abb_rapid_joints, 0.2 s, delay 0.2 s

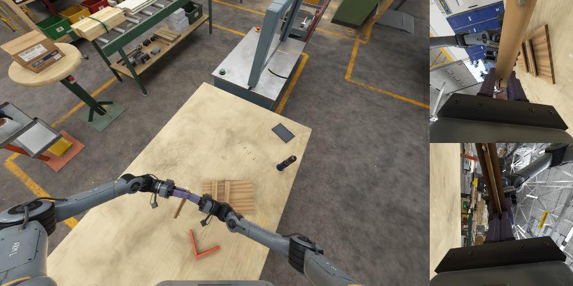R joints 7 15 -76 68 17 46 87, 300 135 165, 38 89 26, -46 -7 89, 5. L joints 44 53 -100 85 -20 56 82, 305 145 168, -22 -96 -19, 46 7 -88, 28. Torso joints 579. Base. Head 0 64. Camera 222 0 930, 44 0 -90, 0 -100 0
T_ROB_R: MoveAbsJ [7.4,14.8,-75.8,68.4,17.0,46.5,87.3], vmax, fine, tool0;
T_ROB_R: g_MoveTo 5.2;
T_ROB_L: MoveAbsJ [44.0,53.0,-99.8,84.6,-19.9,55.8,82.4], vmax, fine, tool0;
T_ROB_L: g_MoveTo 27.7;
Set_torso [578.5];
Set_base [0.0,0.0,0.0];
Set_head [0.1,64.1];

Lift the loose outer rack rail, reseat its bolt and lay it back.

T_ROB_R: MoveAbsJ [7.6,14.8,-75.8,68.4,16.9,46.5,87.4], vmax, fine, tool0;
T_ROB_R: g_MoveTo 0.0;
T_ROB_L: MoveAbsJ [44.2,52.7,-100.2,84.2,-20.4,56.3,82.3], vmax, fine, tool0;
T_ROB_L: g_MoveTo 42.7;
Set_base [0.1,0.1,0.0];
Set_head [0.2,64.1];
